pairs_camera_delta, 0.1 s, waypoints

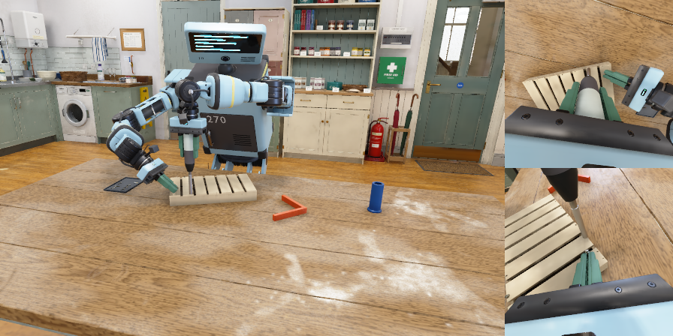R -277 72 1180, 76 65 2, -23 29 -93, 2. L -212 -48 1128, -3 95 31, -97 -9 21, 35. Base. Camera 491, 2 -95 -31

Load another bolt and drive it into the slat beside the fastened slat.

R: position x=+1 y=+4 z=+1 rotation rx=+0.1 ry=-0.1 rz=+0.3 grip=-2 | L: position x=+0 y=-8 z=-3 rotation rx=+0.3 ry=+0.0 rz=+0.0 grip=-10 | base forward=+0 left=+0 turn_left=+0.0
